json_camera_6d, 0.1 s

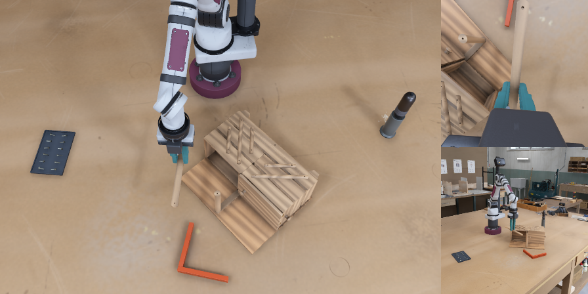R -102 29 1049, 0 49 87, -100 -6 4, 15. Camera 1090, -1 -49 -87
{"arm": {"position": [-0.102, 0.029, 1.049], "rotation": [-0.073, 0.869, -0.490, -0.997, -0.064, 0.036], "gripper": 0.015}}

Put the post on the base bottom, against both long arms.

{"arm": {"position": [-0.063, 0.031, 1.048], "rotation": [-0.231, 0.848, -0.477, -0.973, -0.193, 0.129], "gripper": 0.000}}
